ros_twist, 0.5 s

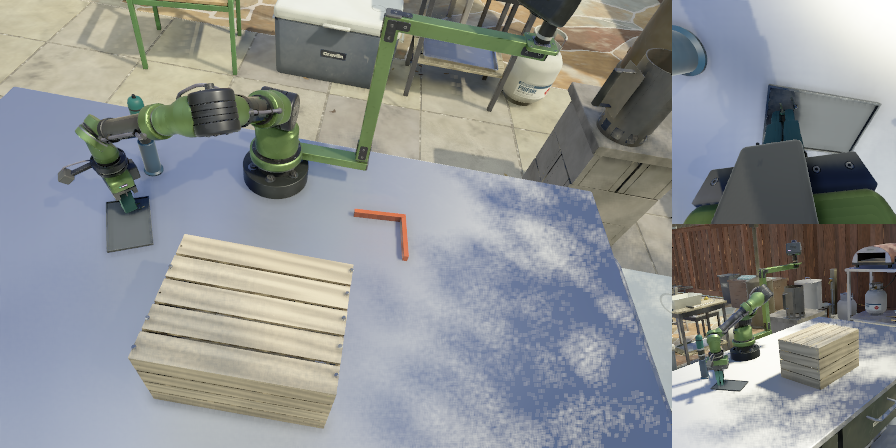R 194 -310 16, -3 3 -100, 69 72 0, 6. Camera 820 168 840, -64 1 -77, -13 98 12

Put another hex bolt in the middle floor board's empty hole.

twist: {linear: {x: 0.016, y: 0.006, z: 0.045}, angular: {x: -0.01, y: -0.06, z: 0.07}}
gripper: {position: 0.000}
